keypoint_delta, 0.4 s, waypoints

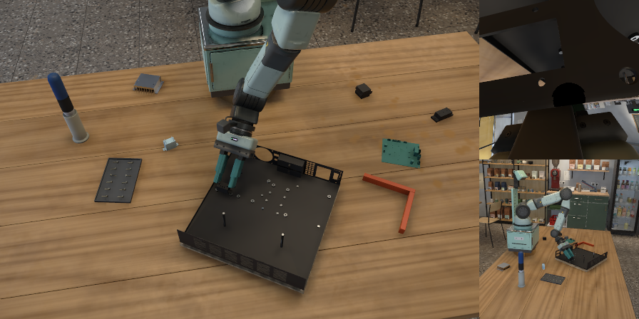R -55 836 636, -30 67 -68, 92 1 -40, 30. Camera 892, -2 76 64, 100 2 0

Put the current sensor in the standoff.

R500504500506500498494500502
